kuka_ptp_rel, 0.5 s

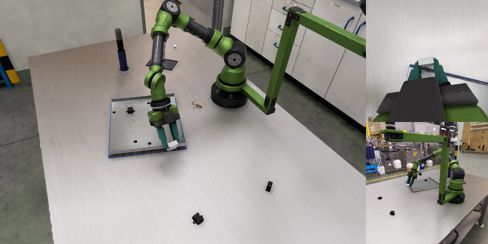R joints 39 59 74 110 -58 51 -60, 383 195 64, -2 46 -89, 99 10 3, 35. Camera 634 802 752, -33 -66 -67, -90 44 0

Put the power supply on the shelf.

PTP_REL {A1 -8.76, A2 -9.34, A3 -6.15, A4 -9.58, A5 -12.22, A6 22.68, A7 -26.99}
GRIP(28.1)
